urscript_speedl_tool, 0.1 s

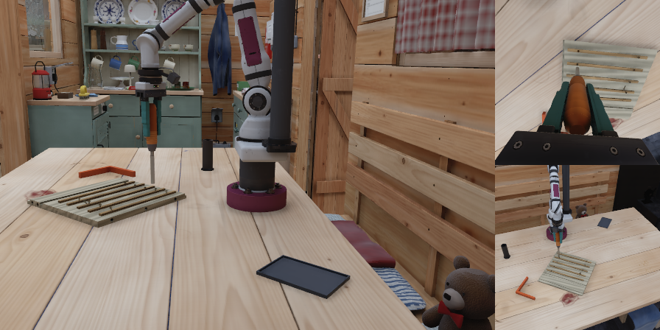R -265 195 1268, 0 100 0, -56 0 -83, 30. Camera 1149, 1 22 98, 100 -2 0

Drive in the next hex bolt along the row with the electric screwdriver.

speedl(in_tool([0.000, 0.000, 0.000, 0.00, 0.00, 0.00]), a=5)
rq_move(255)
